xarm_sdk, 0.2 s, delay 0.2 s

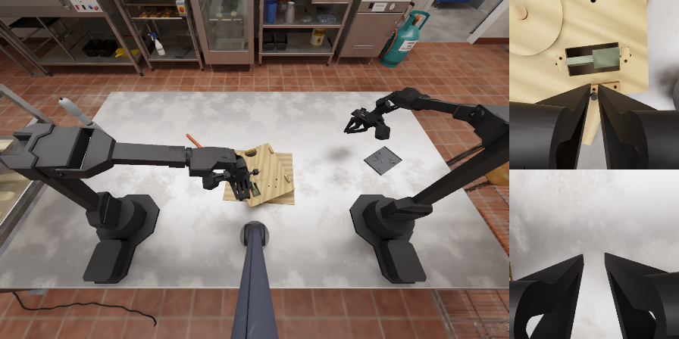R 436 -419 837, 8 42 -91, 9 -91 -41, 18. L 163 29 842, 5 -19 -98, -98 -22 -1, 6. Head 0 60. Camera -93 0 1412, 50 0 -87, 0 -100 0
right.set_servo_cartesian([435.9, -418.7, 836.9, -155.7, -6.2, 2.8])
right.set_gripper_position(229)
left.set_servo_cartesian([162.6, 28.9, 842.0, -179.3, -11.2, -77.7])
left.set_gripper_position(79)
head.move(0.0, 59.9)

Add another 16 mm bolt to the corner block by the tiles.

right.set_servo_cartesian([409.3, -496.3, 828.7, -166.6, -8.5, 15.4])
left.set_servo_cartesian([162.5, 28.9, 842.1, -179.2, -11.2, -77.7])
left.set_gripper_position(0)
